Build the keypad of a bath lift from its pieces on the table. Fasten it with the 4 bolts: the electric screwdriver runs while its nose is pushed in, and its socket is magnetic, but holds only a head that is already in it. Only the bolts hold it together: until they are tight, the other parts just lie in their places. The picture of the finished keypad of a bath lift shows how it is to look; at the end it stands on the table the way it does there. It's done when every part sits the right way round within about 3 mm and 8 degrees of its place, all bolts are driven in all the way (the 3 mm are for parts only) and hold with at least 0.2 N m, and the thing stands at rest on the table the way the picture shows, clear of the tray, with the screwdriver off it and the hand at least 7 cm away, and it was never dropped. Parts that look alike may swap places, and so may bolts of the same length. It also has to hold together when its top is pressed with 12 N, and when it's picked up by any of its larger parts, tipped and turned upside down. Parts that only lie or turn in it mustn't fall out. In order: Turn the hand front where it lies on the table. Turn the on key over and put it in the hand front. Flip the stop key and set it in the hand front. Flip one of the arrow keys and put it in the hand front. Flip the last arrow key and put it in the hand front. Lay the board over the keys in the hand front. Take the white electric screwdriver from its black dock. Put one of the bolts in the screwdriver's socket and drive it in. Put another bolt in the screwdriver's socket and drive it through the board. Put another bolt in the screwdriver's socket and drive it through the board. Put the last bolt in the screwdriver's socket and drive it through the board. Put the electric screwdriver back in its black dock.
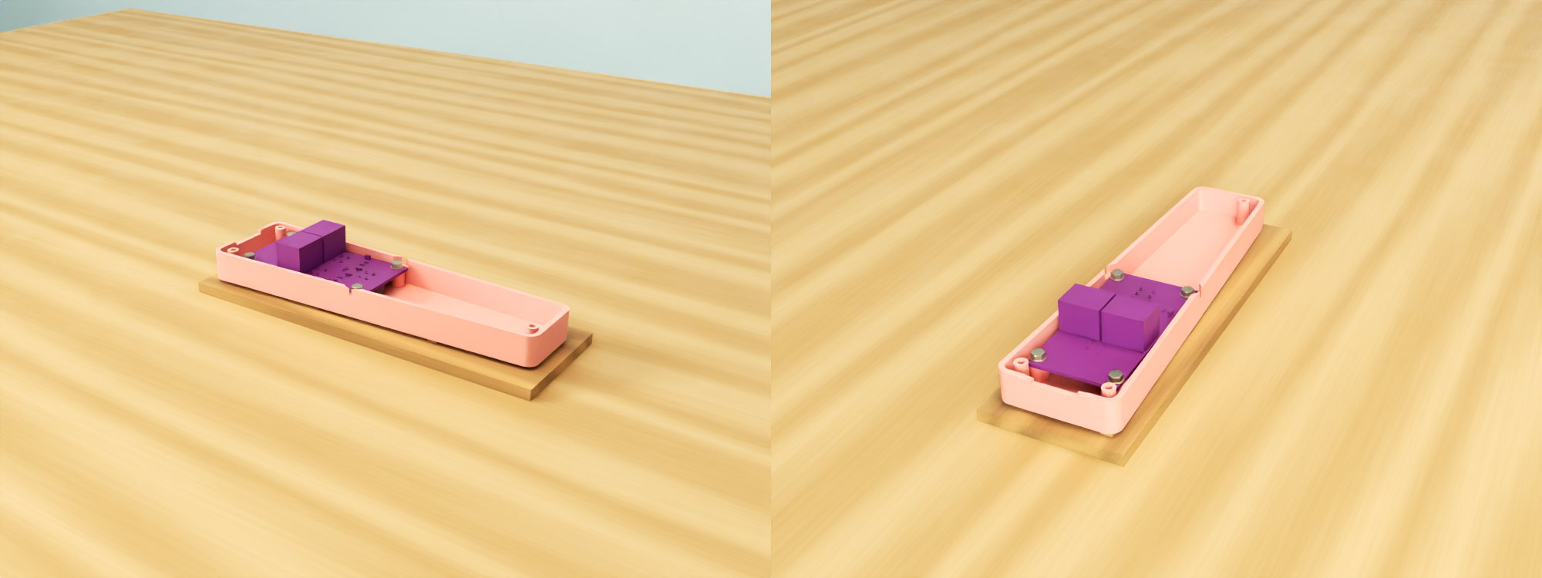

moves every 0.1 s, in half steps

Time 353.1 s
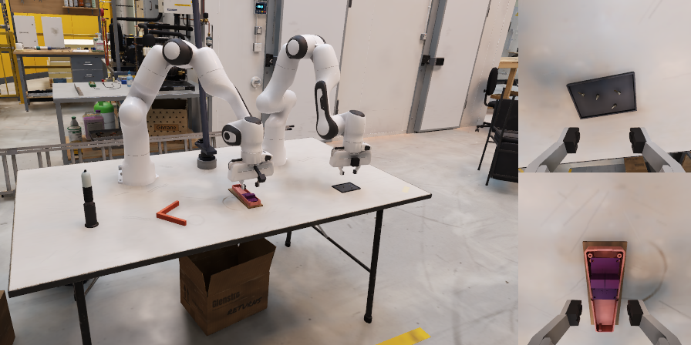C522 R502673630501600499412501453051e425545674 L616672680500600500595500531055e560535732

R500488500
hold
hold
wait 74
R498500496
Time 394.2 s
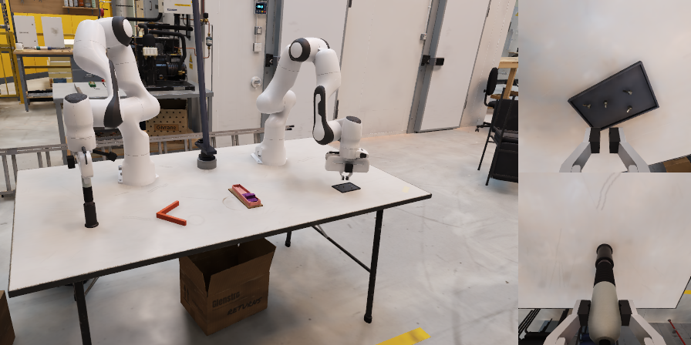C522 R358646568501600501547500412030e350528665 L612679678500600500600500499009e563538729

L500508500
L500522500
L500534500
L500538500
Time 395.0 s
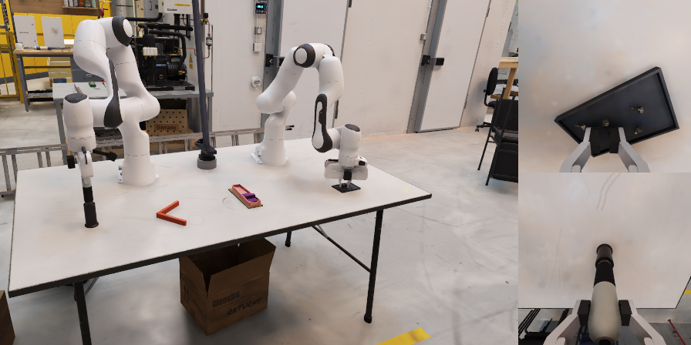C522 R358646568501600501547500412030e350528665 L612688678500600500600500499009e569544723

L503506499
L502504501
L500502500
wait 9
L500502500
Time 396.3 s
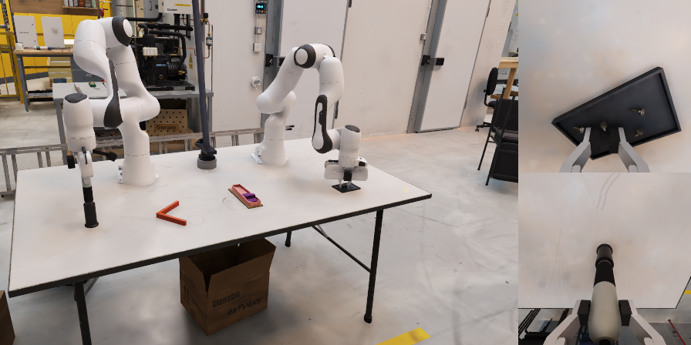C522 R358646568501600501547500412030e350528665 L612689678500600500600500499009e569545723

hold
hold
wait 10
L500502500500500500490
hold
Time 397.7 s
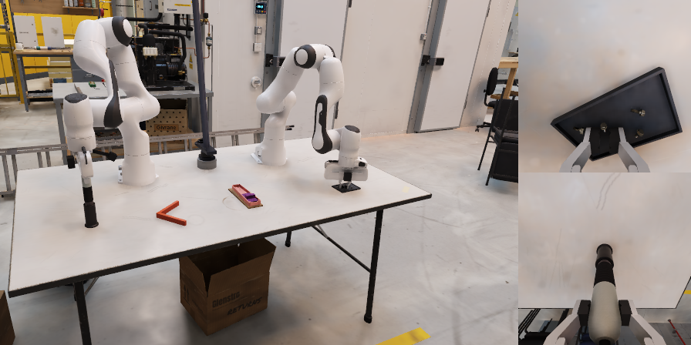C522 R358646568501600501547500412030e350528665 L612689678500600500600500499007e569545723

hold
hold
L499500502
hold
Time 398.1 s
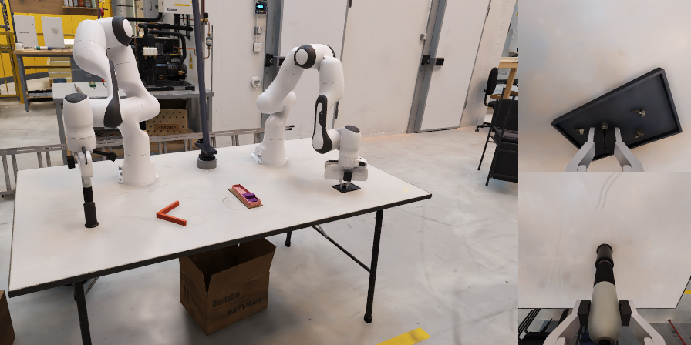C522 R358646568501600501547500412030e350528665 L612689678500600500600500499002e569545723

hold
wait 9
R500484500 L498484499499498502500
R500464500 L493464496498494503500
R498440499 L480436491498488508500
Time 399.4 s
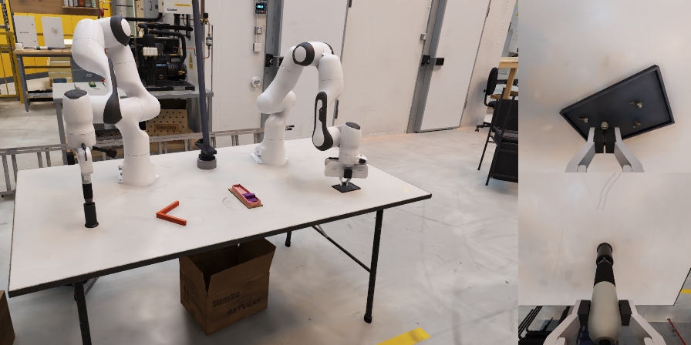C522 R358642568501600501547500412030e348529668 L611684678498600499600502502002e568543725

R501430498 L461420487497480512500
R501426498500500500500 L447420480498468522500
R503428499 L429436475501460531500
R511434504 L418460470504454537500
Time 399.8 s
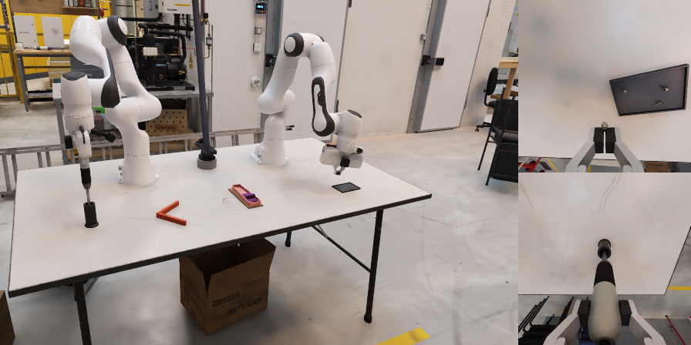C522 R359627568501600500547500412030e342531677 L599670673483598495595518527002e558534734

R528442512 L412480464505452538500
R554462523 L412494464508452542500
R579482535e486508520 L411498466508454542500
R596494542 L413500467509454540500
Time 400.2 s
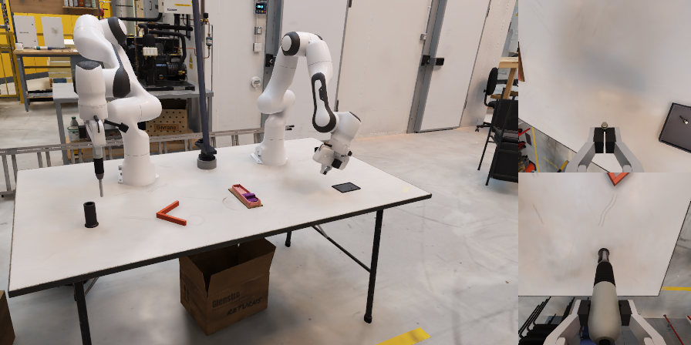C522 R371620574500600500547500412030e339532683 L581668666458590490571540558002e555533733

R597494543 L413500467509454540500
R598494542 L413500467512454542500
R598496542 L413498467516456544500
R598494542 L412498464519460543500
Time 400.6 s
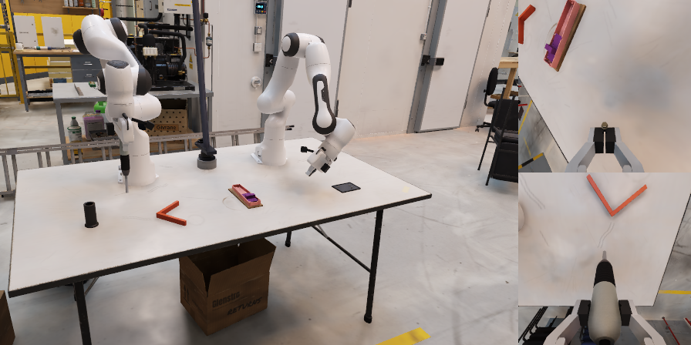C522 R391620583500600500547500412030e339533685 L563667659438576481535548580002e556535730

R598494542 L412498464520462544500
R596492542 L412500464524464546500
R594492546 L414500465525466547500
R594492546e508494482 L414500465525468547500
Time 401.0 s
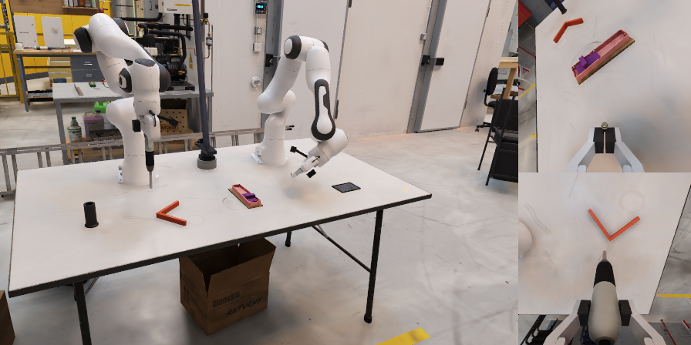C522 R411618592500600500547500412030e341532683 L545667652422557474498538592002e559538725

R596494545 L415500466527472548500
R599496544 L421500469527474548500
R600496543 L424500471526474546500
R599496540 L434498475523476539500
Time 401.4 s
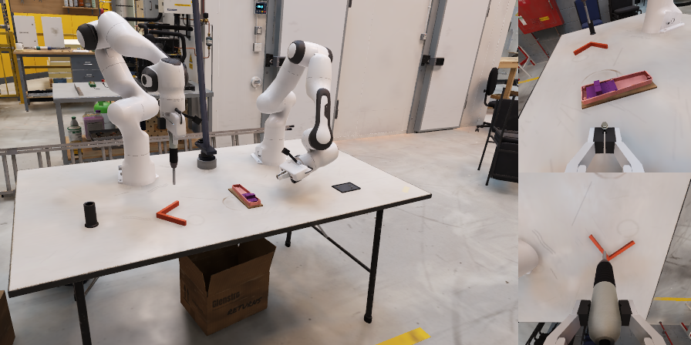C522 R431618601500600500547500412030e346529679 L529667645412535467471514595002e563544719

R599496540 L442498480517482533500
R598494542 L458500485514486524500
R597494543 L471502490510490518500
R599494544 L485500494
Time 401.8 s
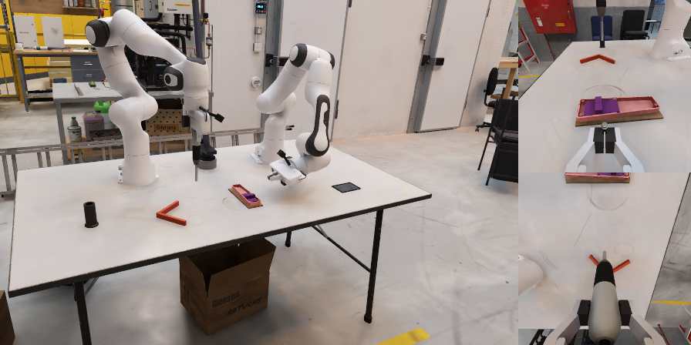C522 R451617610500600500547500412030e356527674 L521667642411524462461500592002e565547715

R601496545
R599494544 L498500499499500502500
R600494543
R600496543
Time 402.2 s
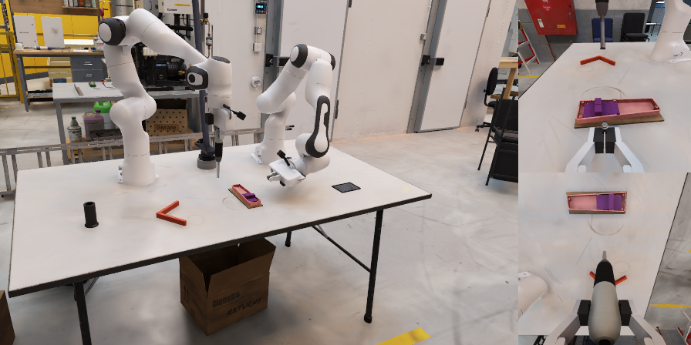C522 R472616619500600500547500412030e369525671 L521667642411523462461500592002e566548715

R599498544
R596496545
R596496545
R596494545
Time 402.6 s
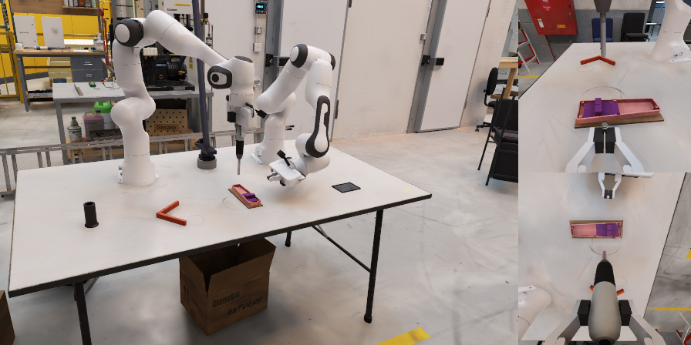C522 R492616629500600501547501412030e383526669 L521667642411523462461500592002e566548715

R597494543
R593494539
R589496538
R577498534
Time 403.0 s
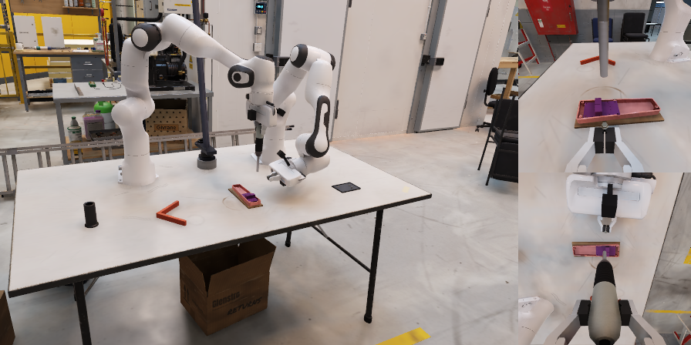C522 R511615638500600500547500412030e398530668 L521667642411523462461500592002e566548715

R566498530
R548498521
R533496515
R518496506
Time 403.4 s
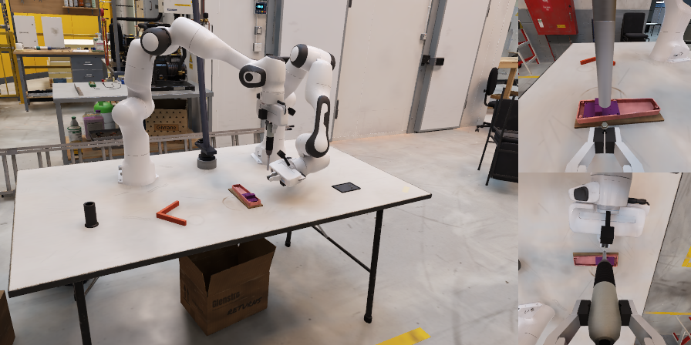C522 R520615642500600500547500412030e406533668 L521667642411523462461500592002e566548715

R506498501
hold
hold
hold
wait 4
